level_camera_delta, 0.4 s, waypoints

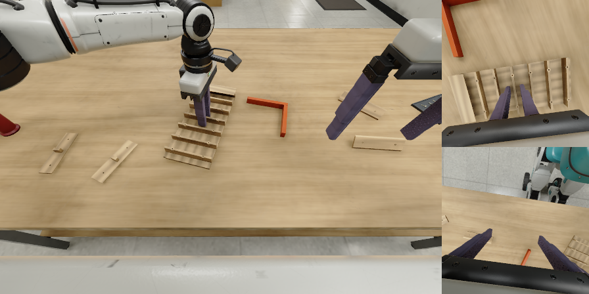R 270 245 208, 0 100 0, -100 0 0, 128. L -50 393 386, 0 100 0, -28 0 -96, 26. Base. Camera 413, 0 82 58, 100 0 0

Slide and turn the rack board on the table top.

L500500500500500500474 B500500500
